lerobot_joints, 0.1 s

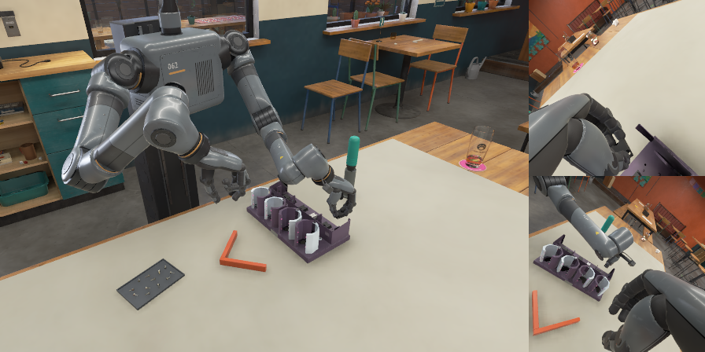R joints 27 45 2 109 82 -100 -34, 540 -261 293, 0 0 -100, 34 94 1, 23, tips 17 27 123, 25 66 125, 6 66 125, -13 40 67. L joints 37 2 -34 65 -13 -100 99, 629 113 78, 0 0 -100, -44 -90 0, 15, tips 18 -32 123, 25 -63 124, 6 -63 124, -14 -43 56. Torso joints 683. Base. Camera 1042 -695 731, -57 64 -51, 75 66 -1
{"right_j1.pos": 26.9, "right_j2.pos": 45.1, "right_j3.pos": 2.0, "right_j4.pos": 109.4, "right_j5.pos": 82.0, "right_j6.pos": -99.9, "right_j7.pos": -33.7, "right_grip.pos": 24, "right_thumb_x.pos": 17.3, "right_thumb_y.pos": 26.7, "right_thumb_z.pos": 123.4, "right_index_x.pos": 25.3, "right_index_y.pos": 66.4, "right_index_z.pos": 124.6, "right_middle_x.pos": 5.6, "right_middle_y.pos": 66.1, "right_middle_z.pos": 124.5, "right_ring_x.pos": -13.1, "right_ring_y.pos": 40.4, "right_ring_z.pos": 67.0, "left_j1.pos": 37.0, "left_j2.pos": 2.0, "left_j3.pos": -33.5, "left_j4.pos": 64.7, "left_j5.pos": -13.4, "left_j6.pos": -100.4, "left_j7.pos": 99.3, "left_grip.pos": 16, "left_thumb_x.pos": 17.7, "left_thumb_y.pos": -31.8, "left_thumb_z.pos": 122.5, "left_index_x.pos": 25.0, "left_index_y.pos": -63.1, "left_index_z.pos": 124.1, "left_middle_x.pos": 5.6, "left_middle_y.pos": -63.4, "left_middle_z.pos": 123.9, "left_ring_x.pos": -13.5, "left_ring_y.pos": -42.6, "left_ring_z.pos": 56.0, "t1.pos": 683.5, "forward.pos": 0.0, "left.pos": 0.0, "turn_left.pos": 0.0}

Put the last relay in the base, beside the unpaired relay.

{"right_j1.pos": 27.1, "right_j2.pos": 45.1, "right_j3.pos": 2.0, "right_j4.pos": 109.4, "right_j5.pos": 82.1, "right_j6.pos": -100.0, "right_j7.pos": -33.5, "right_grip.pos": 24, "right_thumb_x.pos": 17.2, "right_thumb_y.pos": 26.9, "right_thumb_z.pos": 123.4, "right_index_x.pos": 24.9, "right_index_y.pos": 66.9, "right_index_z.pos": 125.0, "right_middle_x.pos": 5.6, "right_middle_y.pos": 66.2, "right_middle_z.pos": 124.5, "right_ring_x.pos": -13.3, "right_ring_y.pos": 41.0, "right_ring_z.pos": 66.7, "left_j1.pos": 41.5, "left_j2.pos": -1.4, "left_j3.pos": -34.4, "left_j4.pos": 57.1, "left_j5.pos": -11.5, "left_j6.pos": -102.7, "left_j7.pos": 107.8, "left_grip.pos": 1, "left_thumb_x.pos": 17.7, "left_thumb_y.pos": -39.8, "left_thumb_z.pos": 120.5, "left_index_x.pos": 25.1, "left_index_y.pos": -59.9, "left_index_z.pos": 123.4, "left_middle_x.pos": 5.6, "left_middle_y.pos": -59.7, "left_middle_z.pos": 122.8, "left_ring_x.pos": -13.3, "left_ring_y.pos": -41.9, "left_ring_z.pos": 56.6, "t1.pos": 682.6, "forward.pos": 0.0, "left.pos": 0.0, "turn_left.pos": 0.0}
